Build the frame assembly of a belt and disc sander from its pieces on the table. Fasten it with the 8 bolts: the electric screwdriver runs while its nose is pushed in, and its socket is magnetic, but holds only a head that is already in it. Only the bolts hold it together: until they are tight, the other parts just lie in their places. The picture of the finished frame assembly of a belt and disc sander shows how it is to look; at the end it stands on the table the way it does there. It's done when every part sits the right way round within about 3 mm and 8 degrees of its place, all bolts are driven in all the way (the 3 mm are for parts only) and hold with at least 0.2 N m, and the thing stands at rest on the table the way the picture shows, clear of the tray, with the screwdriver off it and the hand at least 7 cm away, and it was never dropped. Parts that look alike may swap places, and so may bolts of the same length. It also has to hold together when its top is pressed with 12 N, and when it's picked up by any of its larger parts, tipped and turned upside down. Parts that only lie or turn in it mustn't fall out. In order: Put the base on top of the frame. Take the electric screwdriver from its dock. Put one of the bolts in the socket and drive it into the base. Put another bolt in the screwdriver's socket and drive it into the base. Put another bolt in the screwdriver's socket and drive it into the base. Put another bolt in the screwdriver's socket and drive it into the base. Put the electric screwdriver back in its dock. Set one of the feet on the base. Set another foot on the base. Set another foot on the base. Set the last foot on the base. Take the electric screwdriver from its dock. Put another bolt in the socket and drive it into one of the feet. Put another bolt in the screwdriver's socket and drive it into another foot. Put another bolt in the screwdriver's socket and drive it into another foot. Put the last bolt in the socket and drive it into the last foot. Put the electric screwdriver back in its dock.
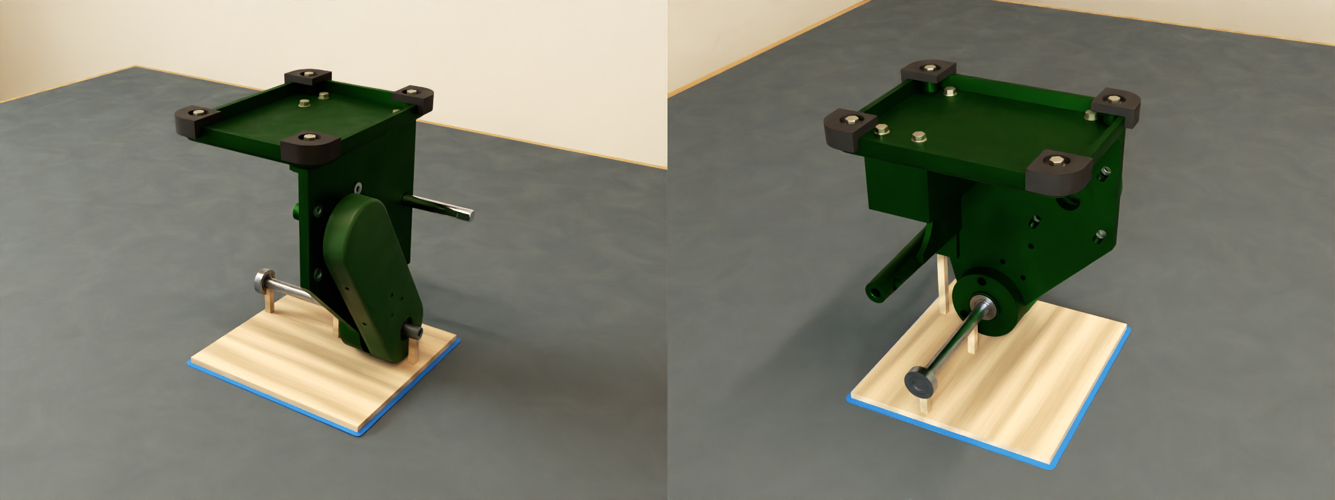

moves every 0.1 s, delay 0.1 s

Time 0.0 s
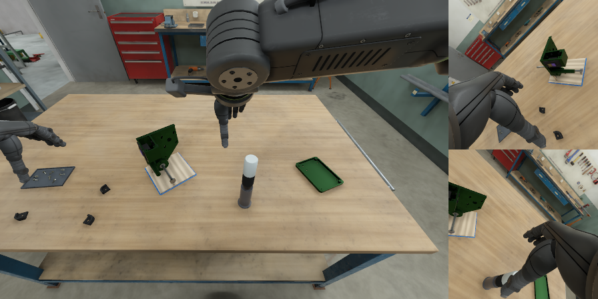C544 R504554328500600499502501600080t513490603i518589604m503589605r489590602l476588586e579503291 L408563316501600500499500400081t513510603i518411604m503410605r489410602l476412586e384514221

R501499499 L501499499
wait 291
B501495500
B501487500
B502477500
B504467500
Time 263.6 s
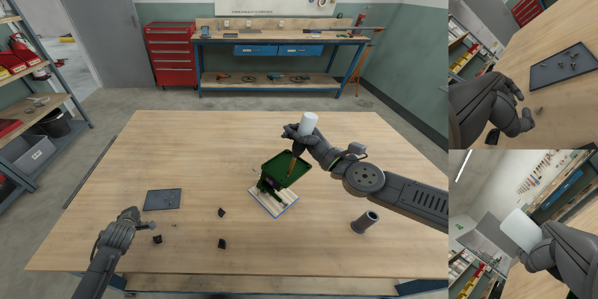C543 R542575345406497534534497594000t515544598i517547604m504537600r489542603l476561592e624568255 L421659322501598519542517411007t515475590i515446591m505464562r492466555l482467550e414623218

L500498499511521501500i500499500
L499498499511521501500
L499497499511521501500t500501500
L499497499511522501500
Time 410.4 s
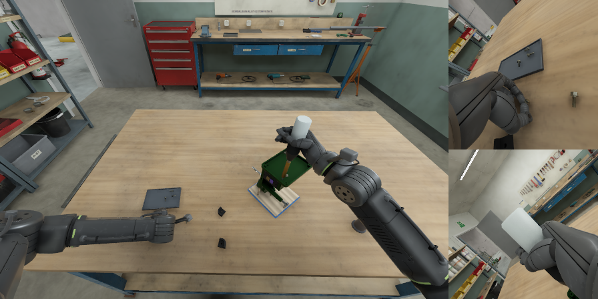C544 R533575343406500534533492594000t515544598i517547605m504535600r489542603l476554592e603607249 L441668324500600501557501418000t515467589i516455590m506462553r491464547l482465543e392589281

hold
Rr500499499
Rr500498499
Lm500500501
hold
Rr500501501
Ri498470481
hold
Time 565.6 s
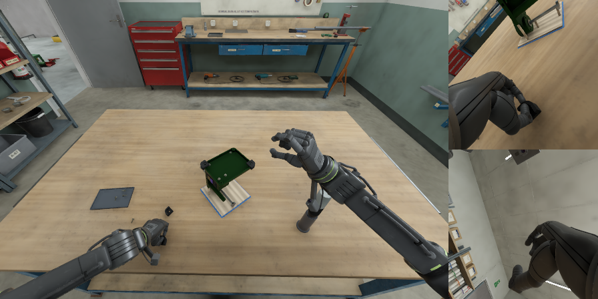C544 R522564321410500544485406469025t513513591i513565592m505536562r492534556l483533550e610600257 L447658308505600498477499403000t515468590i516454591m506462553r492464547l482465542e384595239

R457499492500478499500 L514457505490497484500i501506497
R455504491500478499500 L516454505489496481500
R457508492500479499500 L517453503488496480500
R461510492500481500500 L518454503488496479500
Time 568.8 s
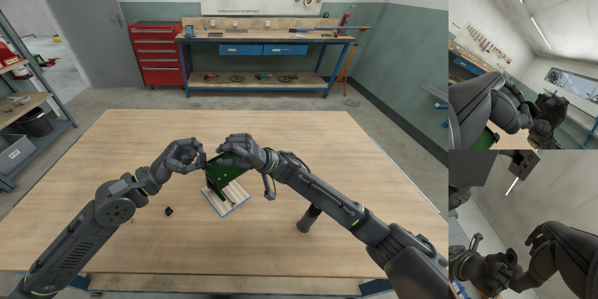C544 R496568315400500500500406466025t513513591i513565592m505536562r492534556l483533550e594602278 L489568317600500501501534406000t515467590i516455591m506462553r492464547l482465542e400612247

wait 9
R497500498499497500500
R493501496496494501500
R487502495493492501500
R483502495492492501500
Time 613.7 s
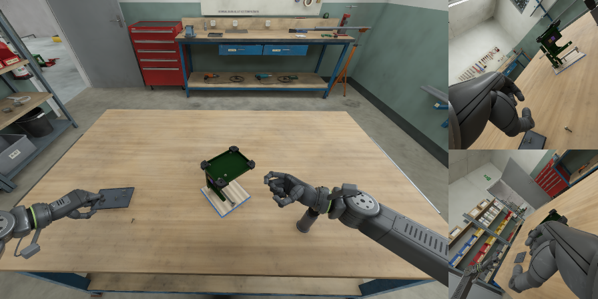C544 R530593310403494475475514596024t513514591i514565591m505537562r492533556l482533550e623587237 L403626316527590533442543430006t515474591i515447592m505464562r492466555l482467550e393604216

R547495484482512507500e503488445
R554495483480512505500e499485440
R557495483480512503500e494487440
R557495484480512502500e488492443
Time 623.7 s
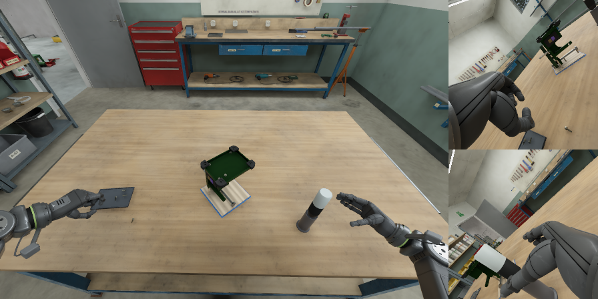C544 R594624315401500517517505599080t513489603i517586605m503590605r490590602l476587586e597615221 L403625317527591533442542430006t515474591i515447592m505464562r492466555l482467550e393604216

R472499505
R463499506
R456500507
R452501507t500501500i501501499m500498500r500499500l500499500
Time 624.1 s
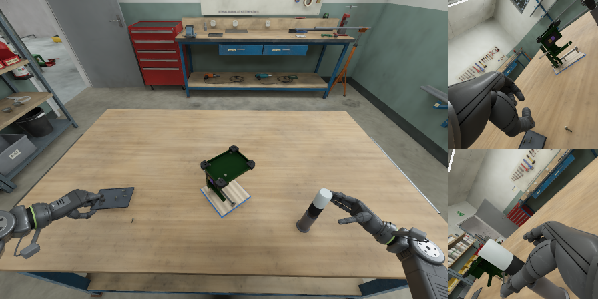C544 R582624317401500516516505599080t513489603i517586605m503590605r490590602l476587586e594617219 L403625317527591533442542430006t515474591i515447592m505464562r492466555l482467550e393604216

R453501507t500503501i500499500m500499500r500498500
R457501507t500511502i500495501m500495500r500494500l500497502
R465500506t500521504i500491502m500492501
R473499504t500529503i500488502m500490501r500493500l500497501
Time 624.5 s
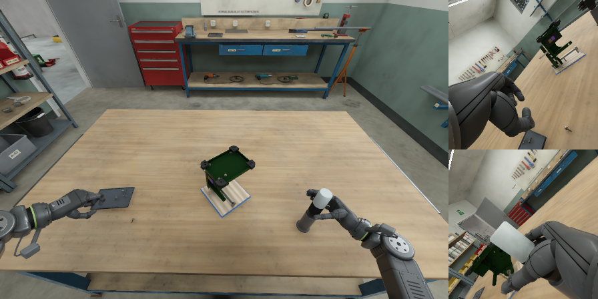C544 R568625320401500517517505599070t513499606i517578607m503585605r490585603l477583588e589620218 L403625317527591533442542430006t515474591i515447592m505464562r492466555l482467550e393604216

R482499502t501532500i500486500m500490501r500494500l500497502
R489500501t502536493i500483498m500490499
Rt499478497i501511497m500502499r500493500l500496502
Rt499479497i501506495m500495499r500491500l500489503
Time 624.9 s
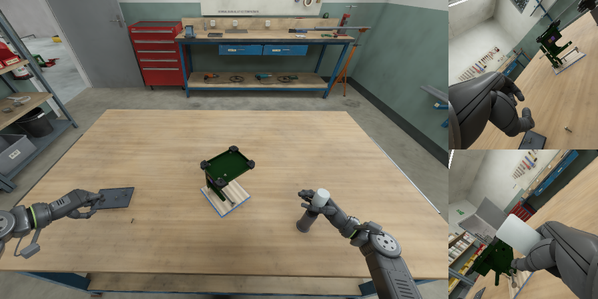C544 R563624320401501517517504599026t514529605i517562608m503574605r490578603l477581589e587621218 L403625317527591533442542430006t515474591i515447592m505464562r492466555l482467550e393604216

R496500499499499500500t498466497i501515496m500502500r500498500l500495502
Rt499485497i500506498m500499500r499500500l500494502
Rt500499500i500500501m500496500r500497500l500500501
R497499499t500506501i500494501l500499500
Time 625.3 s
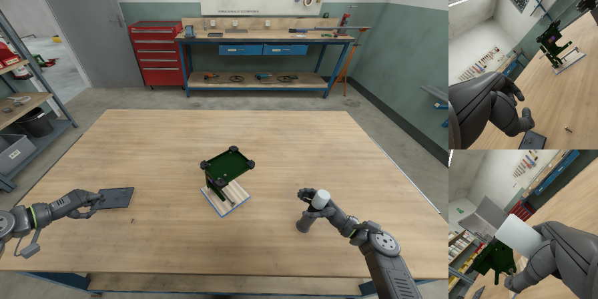C544 R563625321401502516516505599064t512499603i518576605m503574605r489574603l477575592e587621218 L403625316527591533442542430006t515474591i515447592m505464562r492466555l482467550e393604216

hold
Rt500506500l500501500
R498500498500501501500t501511500i499495500m500498500r500495500
Rt502527497i499487499m500493499l500501500
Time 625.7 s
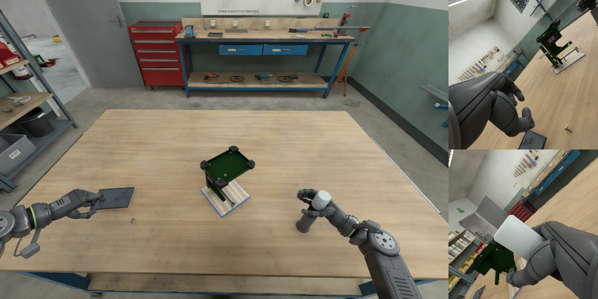C544 R562625321401501516516504599048t513508604i518569605m503570605r490569603l477575592e587621218 L403625316527591533442542430006t515474591i515447592m505464562r492466555l482467550e393604216

Rt503540489i499480497m500489498l500498501
Rt503535488i500482496m500490498
Rt502525488i500481494m501485497r500498500l500498501
Rt500506498i500490497m500488498r500492500
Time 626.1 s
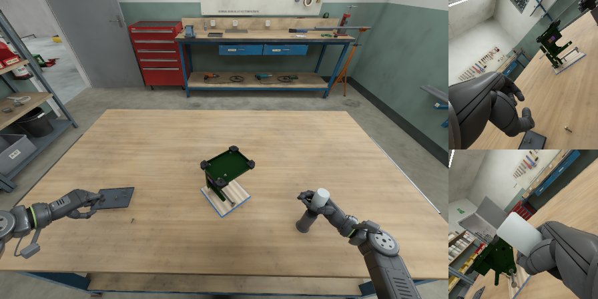C544 R562625321401501516516504599000t516543596i517550602m503557603r490566603l477576592e587621219 L403625317527591533442542430006t515474591i515447592m505464562r492466555l482467550e393604216

Rt499497503i500495500m500492500r500487500
Rt499501501i500494499r500487499l500498501
Rt499502500i500495499
Rt501514492i499489495m500496499
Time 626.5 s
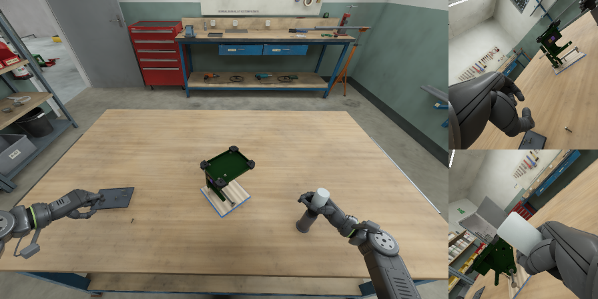C544 R562625321401501516516504599000t515540599i518547603m503549603r490552602l476576591e587621219 L403625316527591533442542430006t515474591i515447592m505464562r492466555l482467550e393604216

Rt502517490i499488494m500495498
Rt503520488i499484493m501491497r500498500
Ri500483492r500495500l501497501
Ri499482492r500495500
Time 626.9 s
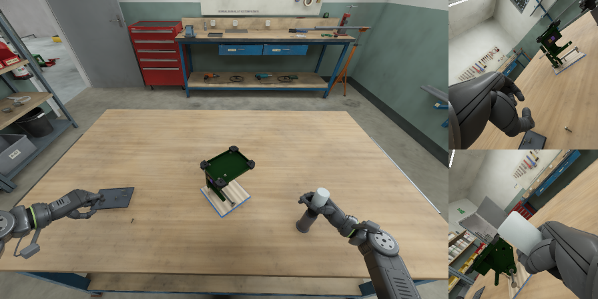C544 R562625321401501516516504599000t515543597i518547603m504542601r490549602l476577591e587621219 L403625316527591533442542430006t515474591i515447592m505464562r492466555l482467550e393604216

Rt503519488i499481491m500496499r500495500
hold
Rr500498500
Rt503521487i500480490m500497499r500498500
Ri500480490r500496498
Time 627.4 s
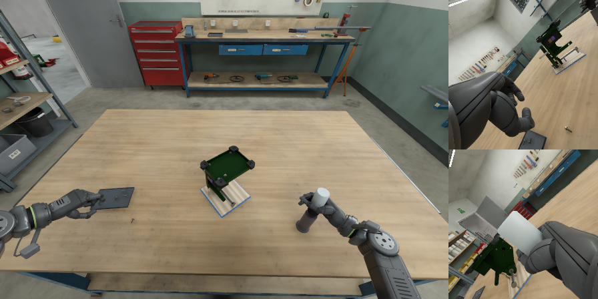C544 R562625321401501516516503599000t514542598i516546604m504540601r490544602l476577591e587621219 L403625316527591533442542430006t515474591i515447592m505464562r492466555l482467550e393604216

Rm500497499r500496498
Rt504522486i499479490m500496499
Rr500499500
Ri499479489r500501501
Rt503523485i498479489m500497498
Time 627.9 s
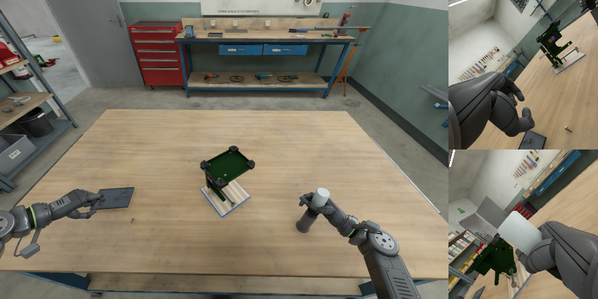C544 R562625321401501516516504599000t515542598i518546604m504538601r490542601l476576591e587621219 L403625316527591533442542430006t515474591i515447592m505464562r492466555l482467550e393604216

Rr500499500l501497501
Rt504524485i499478489
hold
Ri499478488
R499497497t504524484
R499492497
R498484497
R498476497l501497501e512492495
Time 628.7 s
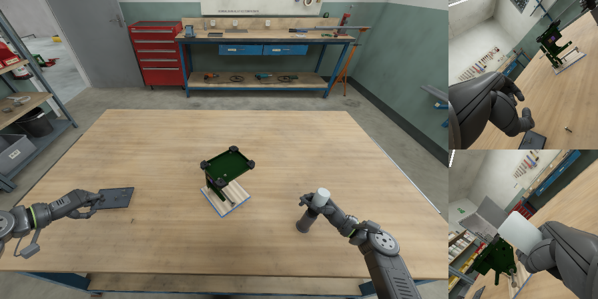C544 R562624321401501516516504599000t514542599i517546604m504537601r490541601l476576592e588621218 L403625316527591533442542430006t515474591i515447592m505464562r492466555l482467550e393604216

R498466498
R499457499r500500501
R500449500
R500442501
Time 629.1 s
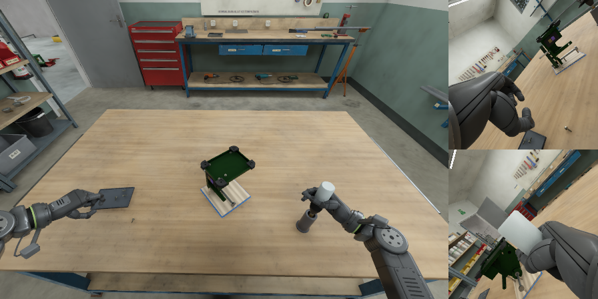C544 R562612321401501516516504599000t514542599i517546604m504537601r489542602l475575592e594617217 L403626317527591533442542430006t515474591i515447592m505464562r492466555l482467550e393604216

R500439503500502500500i499477488r500498499
R500439506501504500500
R500440512501507500500
R501440518502509500500i499477487r500499500
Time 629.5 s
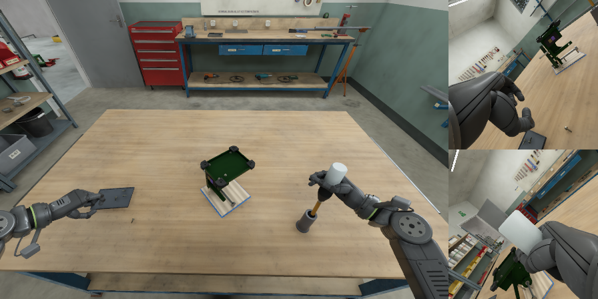C544 R562593323402501519519504598000t514542599i517546605m504537601r489541601l476574592e604610220 L403626316527591533442543430006t515474591i515447592m505464562r492466555l482467550e393604216

R501444522502511500500
R500449524503513500500r500500501
R500456523504513499500
R500463521504513499500r501499500
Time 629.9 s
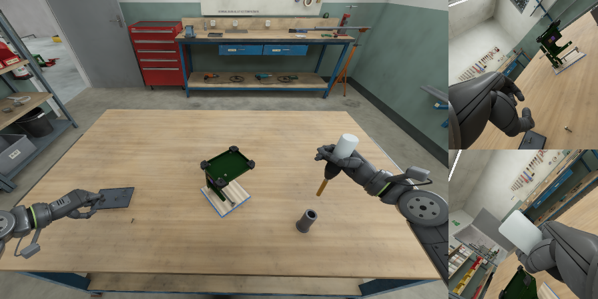C544 R562575331405501531531502595000t514542599i517545604m504537601r489541602l476574592e615599228 L403626317527591533442542430006t515474591i515447592m505464562r492466555l482467550e393604216

R500474516503510499500r501498499
R501485509502507500500
hold
R501498500r500499500e500500501
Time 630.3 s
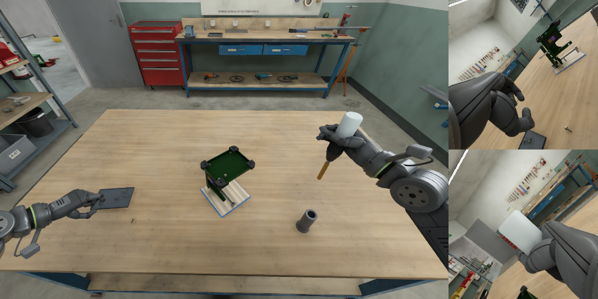C544 R562567337409500540540499591000t514542599i517545604m504537601r490541602l476574592e615599233 L403626316527591533442542430006t515474591i515447592m505464562r492466555l482467550e393604216

Rt505525483
hold
hold
Ri499477487
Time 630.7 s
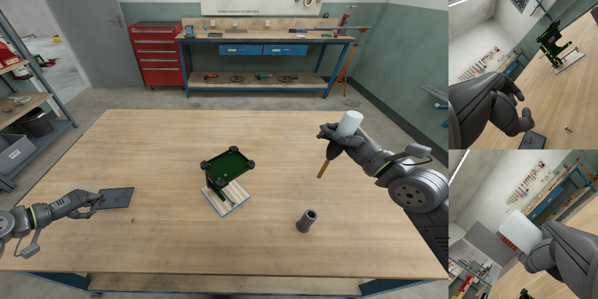C544 R562567337409500541541499591000t514542599i517545604m504537600r490541602l476574592e616599233 L403626316527591533442542430006t515474591i515447592m505464562r492466555l482467550e393604216

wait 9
Ri499476486
B500504500
B500514500
B500527500
R494497499499500498500 B500540500
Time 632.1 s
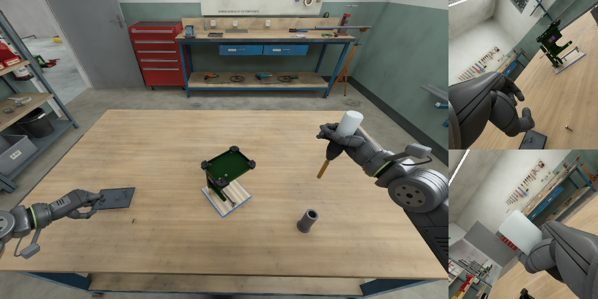C544 R560567337409499541541499591000t514542599i517545604m504537600r490541602l476574592e610599233 L401625316527591533442542430006t515474591i515447592m505464562r492466555l482467550e387604216

B500549500
B500556500
B500559501
B500557501
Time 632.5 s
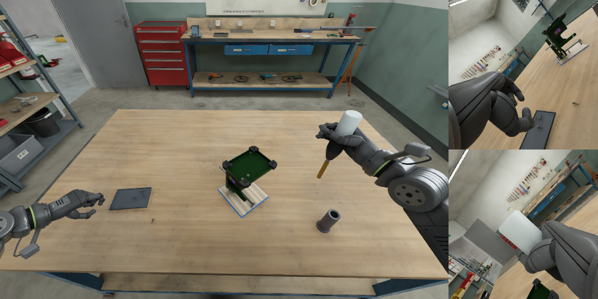C545 R555568336409500542542499591000t514542599i517545604m504537600r490541602l476574592e604600233 L396627318528591532441543431006t515474591i515447592m505464562r492466555l482467550e381606218

B500553500
B500546500
Rr500499500 B500535500
B500522500
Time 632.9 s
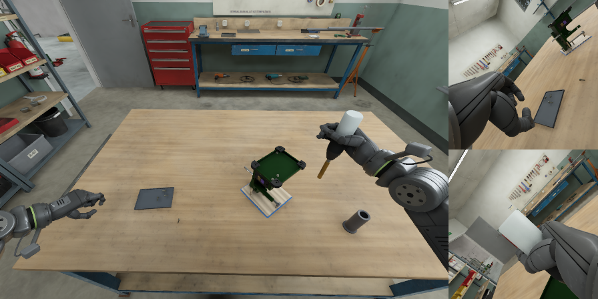C543 R559562337410501543543499590000t514542599i517545604m504537600r490541602l476574592e611594233 L400621320528590532441543432006t515474591i515447592m505464562r492466555l482467550e388599220

B500510500
Rr499500500
hold
hold
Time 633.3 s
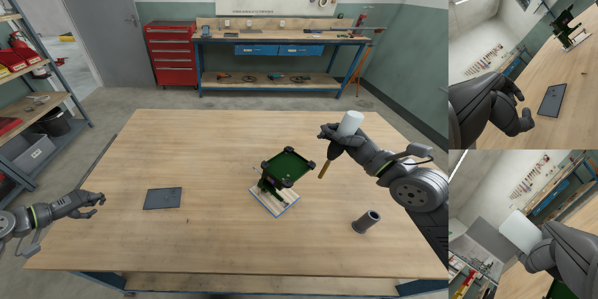C544 R565568336409500542542500591000t514542599i517545604m504537600r489542603l476574592e618599233 L406626317527591532441542431006t515474591i515447592m505464562r492466555l482467550e395605217

Rt505524484
Rr501500500
hold
hold
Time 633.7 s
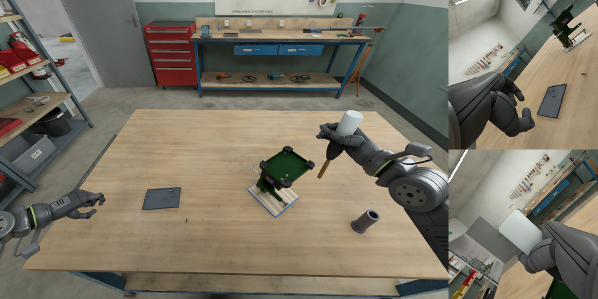C544 R558568339409501542542499591000t514542599i517545604m504537600r489542603l476574592e611600235 L399627319527591533442543431006t515474591i515447592m505464562r492466555l482467550e388605218

Rr500498499
Rr500497499
hold
Rr500499500
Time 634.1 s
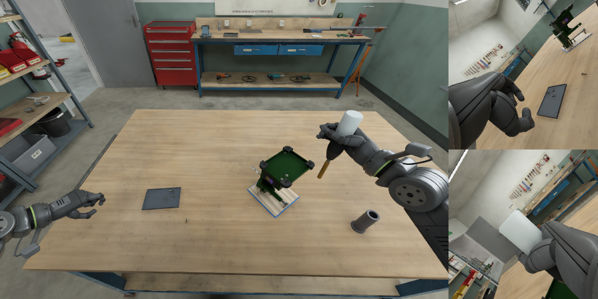C544 R558568339409501542542499591000t514542599i517545604m504537600r489541603l476574592e611600235 L399627319527591533442542431006t515474591i515447592m505464562r492466555l482467550e388605218

Rr500501501l500499500
hold
Rr500501500
Rl501501500
Rl501502499
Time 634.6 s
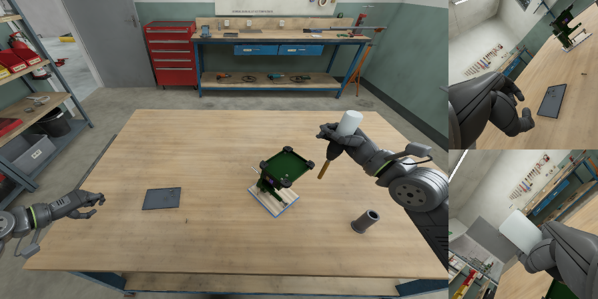C544 R558568339409500542542499591000t515542599i517545604m504537600r489542603l475572593e611600235 L399627319527591533442542431006t515474591i515447592m505464562r492466555l482467550e388605218

Rr501498499
Rt505524484r501496499
Rl500501500
Rr500499500
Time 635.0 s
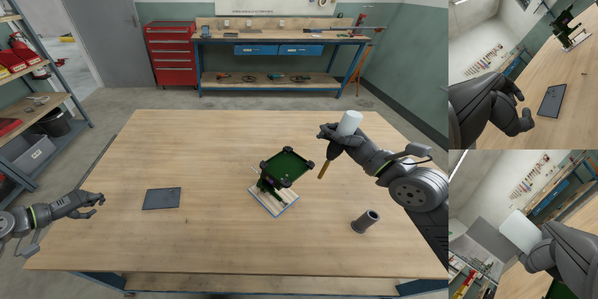C544 R558568339409501542542499591000t515542599i517545604m504537600r490540603l476572593e611600235 L399627319527591533442542431006t515474591i515447592m505464562r492466555l482467550e388605218

Rr499502501
hold
Rr500501500l500499500
Rr500499499
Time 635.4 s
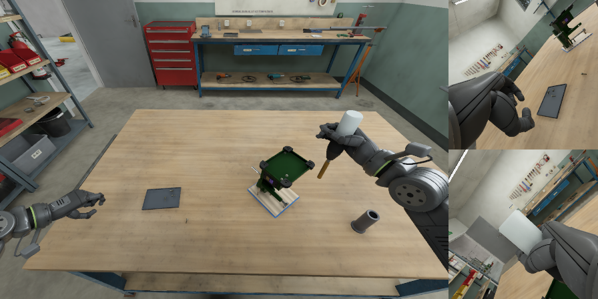C544 R558568339409500542542499591000t515542599i517545604m504537600r489543604l475574592e611600235 L399627319527591533442542431006t515474591i515447592m505464562r492466555l482467550e388605218

Rl501499500
Rr501496498l501499500
hold
Rl500499500
Ri499475485r500499500
Rl499499500
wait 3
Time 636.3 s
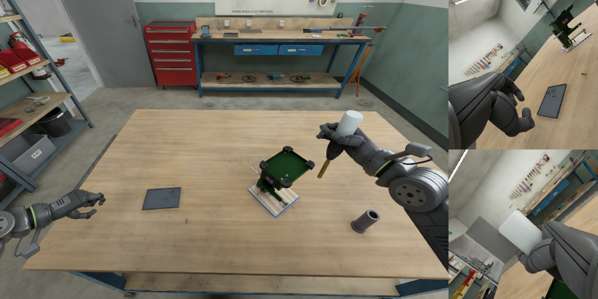C544 R558568339409500542542499591000t515542599i517545604m504537600r489541603l476571592e611600235 L399627319527591533442542431006t515474591i515447592m505464562r492466555l482467550e388605218

Rl501499500
hold
hold
hold
Rt506524484l499500500
hold
hold
hold
Rl501500500
hold
hold
hold
hold
hold
Rl499500500
hold
hold
Rl500499500
Rl501499500
hold
Ri499475484
hold
hold
hold
hold
hold
Rl499500500
hold
hold
Rl500499500
Rl501499500
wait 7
Ri499474484
hold
Rl499500500
hold
hold
hold
Rl501499500
hold
hold
L504501500500501502500
L511503501500503505500
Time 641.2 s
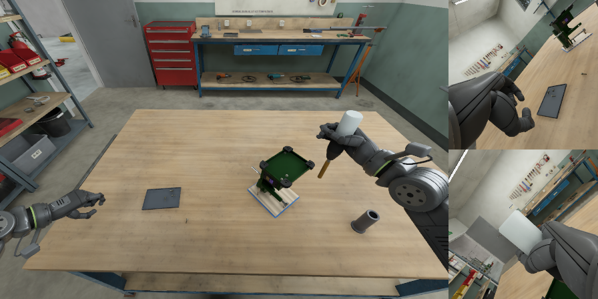C544 R558568339409500542542499591000t514542599i517545604m504537600r489541603l476569592e611600235 L399627319527591533442542431006t515474591i515447592m505464562r492466555l482467550e388605219

L520505502500505510500
L528506503500508514500t500501500
L534508504500509517500t500499500
L537510505500510518500
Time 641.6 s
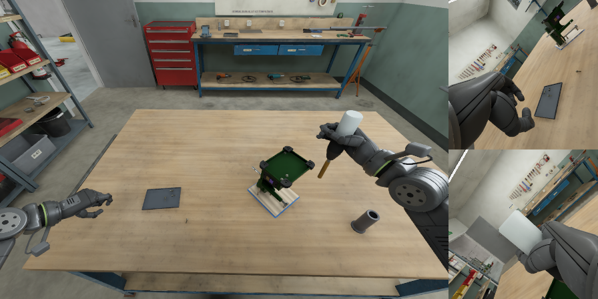C544 R558568339409501542542499591000t514542599i517545604m504537600r489541603l476569592e611600235 L406629320518593531433534435007t515475591i515447592m505464562r492466555l482467550e386603220

L539511506501511519500t500499500
L539511506501511519500
L539512506500512519500
L538513505499512518500t500501500
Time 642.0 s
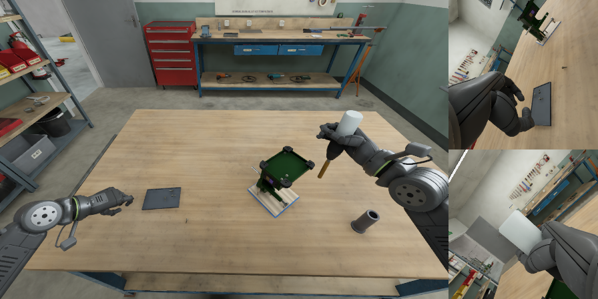C544 R558568339409501542542499591000t514542599i517545604m504537600r489541603l476569592e611600235 L418633322501596530419518444006t515474591i515447592m505464562r492466555l482467550e384602227

Rl499500500 L537515505498513515500t500500499i500501500
L537517506497515511500
L536520506494516506500
L536522505492518503500
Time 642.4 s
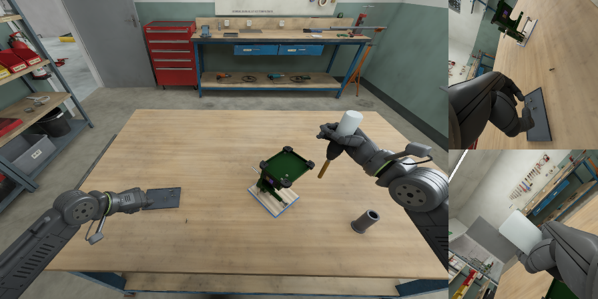C544 R558568339409500542542499591000t514542599i517545604m504537600r489541603l475569592e611600235 L431639325489595528410502457006t515474590i515447592m505464562r492466555l482467550e385604238

Rl501500500 L535524505490519500500t500500501
L536525505489520498500
L536525506489520497500e520509540
L536525506489519497500e517502543
